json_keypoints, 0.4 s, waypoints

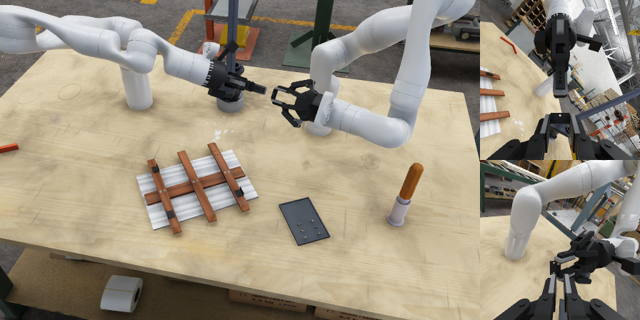R 311 147 319, -30 86 -42, 74 48 46, 10. L 300 217 294, -40 -91 -10, -60 18 78, 26. Camera 1254 307 1014, -69 -15 -71, -21 98 0
{"right": {"points": [346.3, 44.4, 370.0, 299.9, 140.1, 312.6, 321.9, 154.4, 326.2]}, "left": {"points": [347.5, 326.1, 306.1, 285.8, 220.8, 312.0, 313.2, 212.7, 276.3]}}

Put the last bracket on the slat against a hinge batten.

{"right": {"points": [338.0, 75.0, 355.0, 290.7, 170.4, 297.6, 312.8, 184.9, 311.3]}, "left": {"points": [347.4, 326.2, 306.2, 293.4, 218.6, 302.2, 305.4, 215.0, 286.6]}}
